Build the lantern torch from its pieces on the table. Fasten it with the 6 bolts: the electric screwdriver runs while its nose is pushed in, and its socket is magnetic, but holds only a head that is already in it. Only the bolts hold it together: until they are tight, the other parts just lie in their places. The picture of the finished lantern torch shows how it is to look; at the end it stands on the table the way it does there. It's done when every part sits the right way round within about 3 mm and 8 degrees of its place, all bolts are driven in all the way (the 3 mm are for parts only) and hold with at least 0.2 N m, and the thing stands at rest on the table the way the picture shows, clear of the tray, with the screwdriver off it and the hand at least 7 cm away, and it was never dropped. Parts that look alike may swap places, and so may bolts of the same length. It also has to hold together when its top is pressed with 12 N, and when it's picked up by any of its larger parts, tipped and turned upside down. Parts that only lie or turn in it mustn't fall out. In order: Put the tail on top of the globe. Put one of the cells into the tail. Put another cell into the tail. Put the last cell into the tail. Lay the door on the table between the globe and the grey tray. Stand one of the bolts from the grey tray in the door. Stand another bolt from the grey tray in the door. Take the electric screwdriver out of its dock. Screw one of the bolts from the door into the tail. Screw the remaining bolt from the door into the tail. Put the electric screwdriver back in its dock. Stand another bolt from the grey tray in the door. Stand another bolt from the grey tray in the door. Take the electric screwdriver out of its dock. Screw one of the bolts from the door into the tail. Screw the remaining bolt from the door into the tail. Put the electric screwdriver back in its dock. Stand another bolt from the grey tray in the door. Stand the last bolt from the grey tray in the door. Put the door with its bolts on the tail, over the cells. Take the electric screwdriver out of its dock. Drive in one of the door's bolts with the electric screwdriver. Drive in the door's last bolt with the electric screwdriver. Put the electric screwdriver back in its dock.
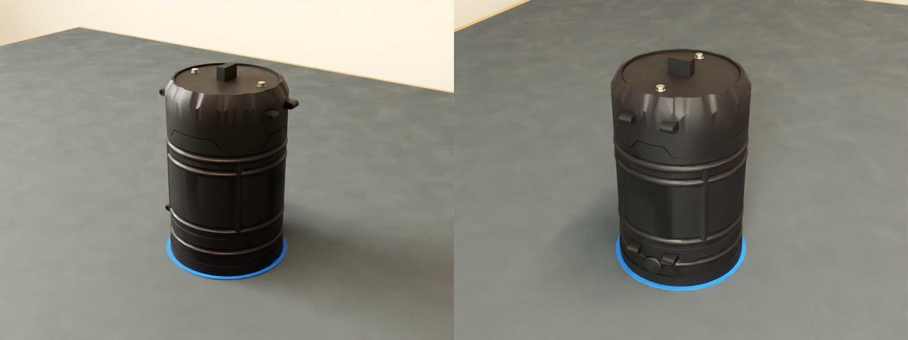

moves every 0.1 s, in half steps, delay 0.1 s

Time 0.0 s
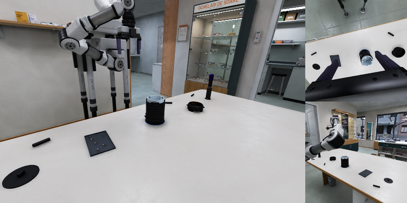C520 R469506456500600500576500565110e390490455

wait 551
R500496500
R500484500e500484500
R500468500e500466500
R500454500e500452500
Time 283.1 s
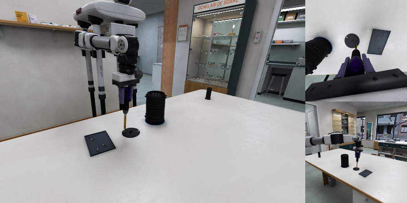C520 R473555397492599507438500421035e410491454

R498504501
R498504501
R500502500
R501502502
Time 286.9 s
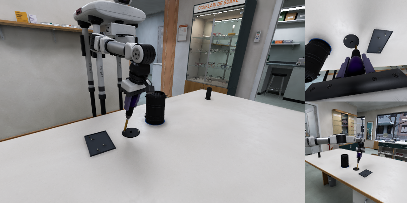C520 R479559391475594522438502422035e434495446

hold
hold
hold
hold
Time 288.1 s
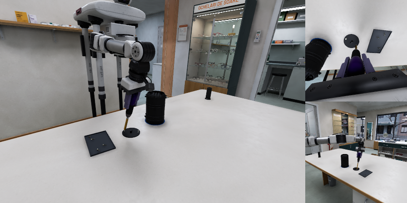C520 R479557391476595522437502422035e433493446

hold
hold
hold
hold
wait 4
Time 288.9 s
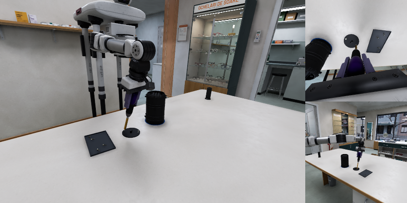C520 R479557391476595522437502422035e434493446

hold
hold
hold
hold
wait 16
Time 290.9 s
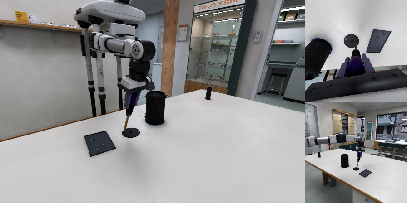C520 R479557391476595522437502422035e434493446

hold
hold
hold
hold
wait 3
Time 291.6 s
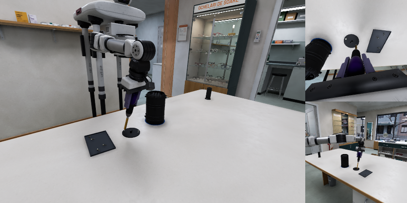C520 R479557391476595522437502422035e434493446

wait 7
R504490499502494499500
R509470495503482495500
R518446500504468489500
R526426518504452483500e488446510
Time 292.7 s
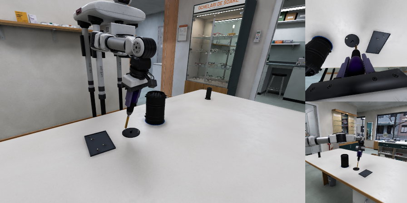C520 R481551390477595520447505415035e434491446

R533414535506440479500
R535408544506434479500
R536408548506432479500
R536408551504430480500
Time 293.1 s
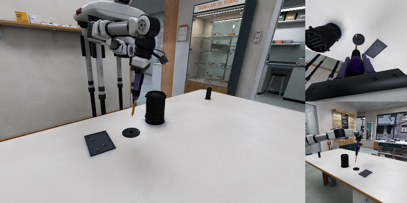C520 R487536397482597515484513402035e431482449

R537408555504430480500
R543412560503428482500
R547422565501426483500
R554430572500422484500
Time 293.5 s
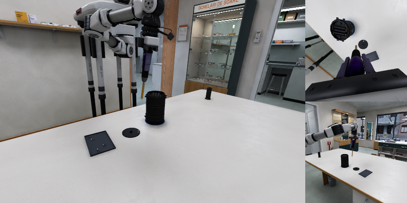C520 R495518409489599510536513407035e427474452

R556444578500422484500e499480508
R563462586498424486500
R565482586497430487500
R563502583495434488500
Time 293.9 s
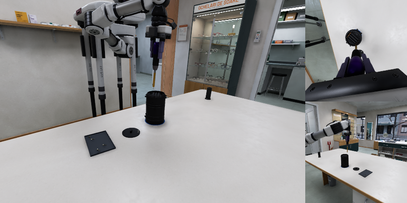C520 R507508425496600504579506440035e426470453

R550518568496448493500
R527532540499470496500
R507534515
R498522501500498500500
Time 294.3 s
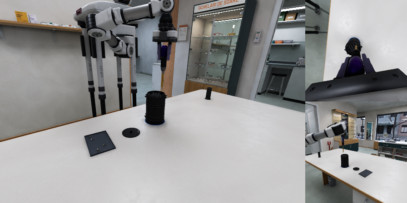C520 R515514437500600501594500467035e428475451

hold
hold
hold
hold
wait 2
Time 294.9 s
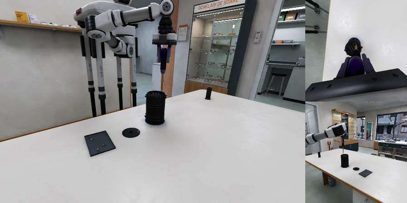C520 R515515437500600500594500467035e428475451

hold
hold
hold
hold
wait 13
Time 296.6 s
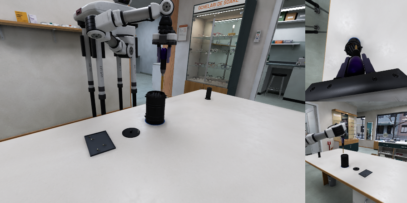C520 R515515437500600500594500467035e428475451

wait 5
R501500502
R500504503
R500514503
R498520501
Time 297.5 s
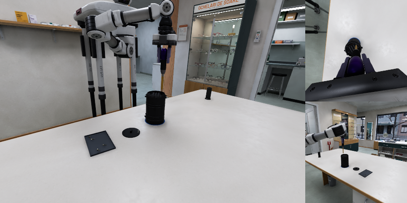C520 R515516437500600500594500467035e428476451

R500522500
R499518498
R500514500
R500510500
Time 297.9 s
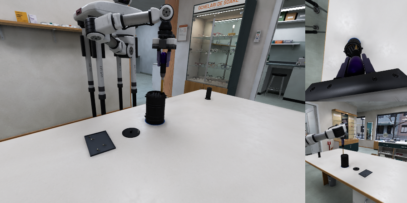C520 R515520437500600500594500467035e427478450

R500508500
R500506500
R500506500
R500504500
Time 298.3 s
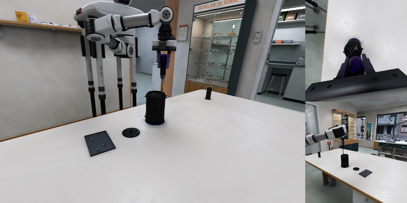C520 R515522437500600500594500467035e427478450

R500504500
R500504500
hold
hold
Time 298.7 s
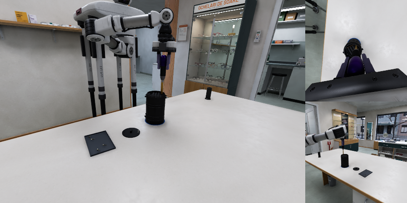C520 R515523437500600500594500467035e427479450

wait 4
R500502500
R500506500
R500508500
R500510500
R500510500
R500510500
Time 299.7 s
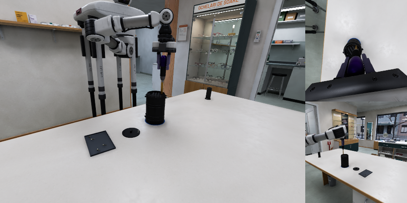C520 R515523437500600500594500467035e427479450

hold
hold
R500508500
hold
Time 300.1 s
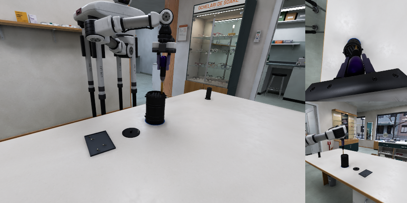C520 R515524437500600500594500467035e427479450

R500510500
hold
hold
hold
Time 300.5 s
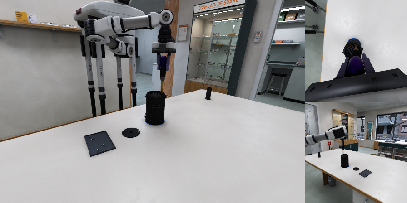C520 R515524437500600500594500467035e427480450

hold
R500510500
hold
hold
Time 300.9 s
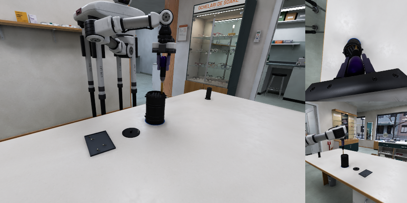C520 R515524437500600500594500467035e427480450

hold
R500510500
hold
hold
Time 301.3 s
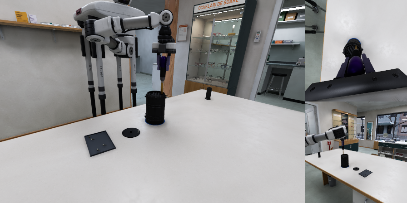C520 R515524437500600500594500467035e427480450

R500510500
hold
R500510500
hold
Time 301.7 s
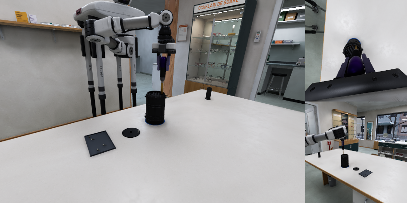C520 R515525437500600500594500467035e427480450

hold
hold
hold
hold
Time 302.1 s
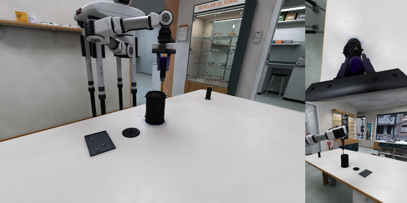C520 R515525437500600500594500467035e427480450

hold
hold
hold
hold
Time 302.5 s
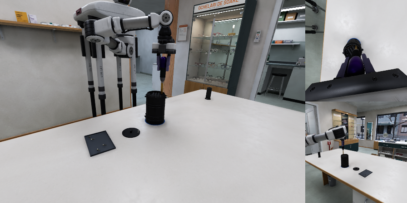C520 R515525437500600500594500467035e427480450

hold
hold
hold
hold
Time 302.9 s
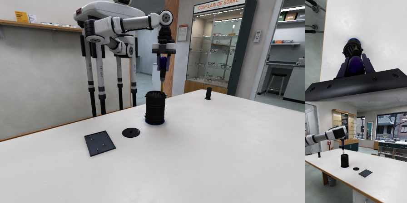C520 R515525437500600500594500467035e427480450

hold
hold
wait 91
R500496500
R500478500
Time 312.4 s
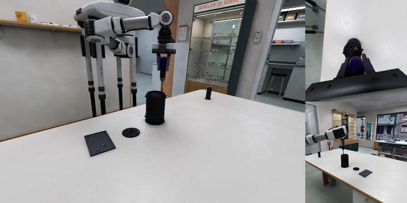C520 R515524437500600500594500467035e427480450

R495454494500506500500
R488430486498512501500
R471434459498524501500
R456456430498532504500
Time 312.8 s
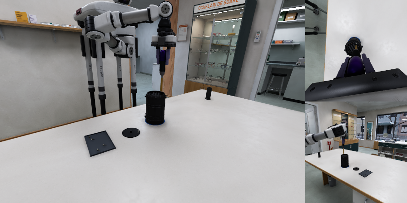C520 R514515435499600500592500462035e427476451

R442480407498538504500
R438494403497540505500
R438516408494542505500
R443538415494544505500
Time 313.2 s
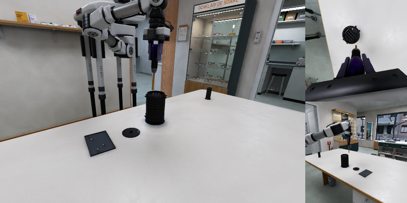C520 R502511417496600499579503438035e424473453

R454568431494544505500
R468592451494544505500
R484608472493542504500
R491612484494538502500
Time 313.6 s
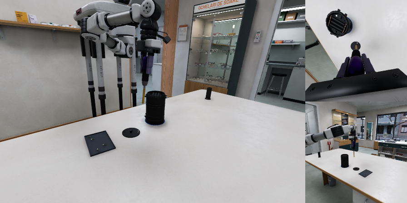C520 R494527404492600497556502417035e421477452

R494606492496530501500
R495598497497522503500
R494580500497514503500
R497560500
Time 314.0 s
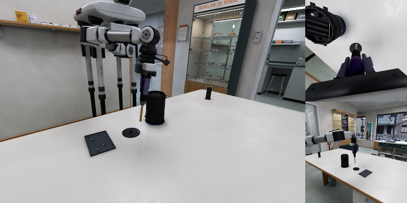C520 R492548402489599496538500408035e420486451

R497534500
hold
R500500500
hold
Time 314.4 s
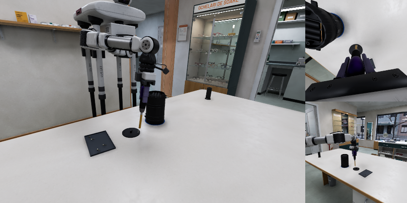C520 R492554402489599496537500407035e420490450

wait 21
R495500497
R491502492
R491504492
R496506495
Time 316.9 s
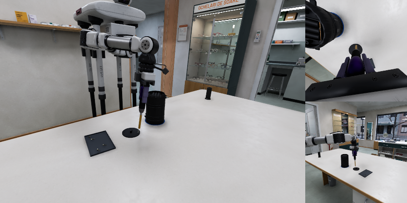C520 R491555401489599496537500407035e419491450

R499506498
R498504501
R498504501
hold
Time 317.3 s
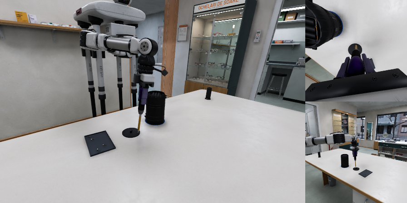C520 R491556401489599496537500407035e419491450

R500502500
R500502500
R504502502498500501500
R508504503497500505500
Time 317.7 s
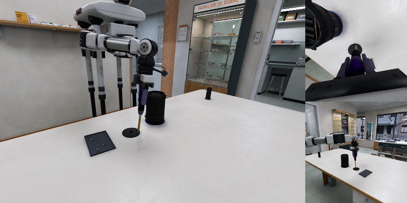C520 R491557401489599496537500407035e419492450

R511504504498500507500
R510504505498500507500
R511504507498500510500
R515504508496500514500
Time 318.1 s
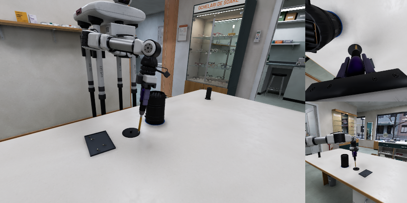C520 R493557402485599493537499407035e423490449

R512504505
R507502502500500506500
hold
hold
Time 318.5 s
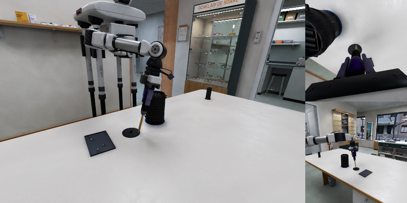C520 R495558402479597491537499407035e426489448

hold
hold
hold
hold
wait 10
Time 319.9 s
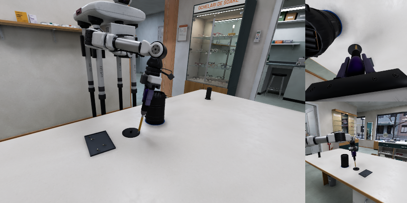C520 R495558402479597491537499407035e427489448

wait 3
R503502497503502503500
R519508492506502516500
R529512488509502523500
R522512492506500519500
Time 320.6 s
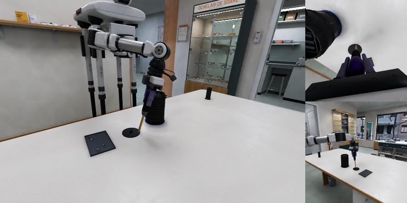C520 R498559401470595495536506407035e436490446

R507510496
R498510501
R497512500
hold
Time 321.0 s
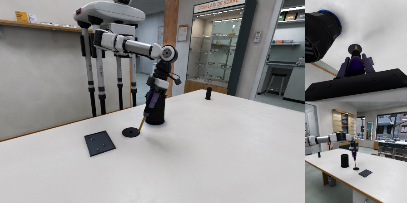C520 R499560401467594495536508407035e439490446

hold
hold
hold
R502502499
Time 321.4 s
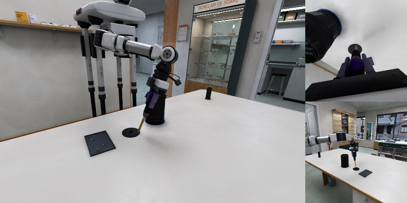C520 R499560401466594495536508407035e439491446

R502496499
R503492497
R504490499
R507482499
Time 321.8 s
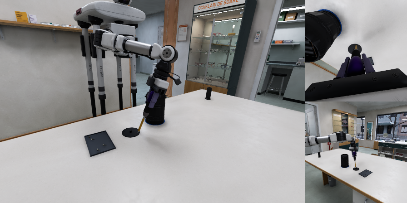C520 R499559401467594496536508407035e439490446

R506480500
hold
hold
R501498502
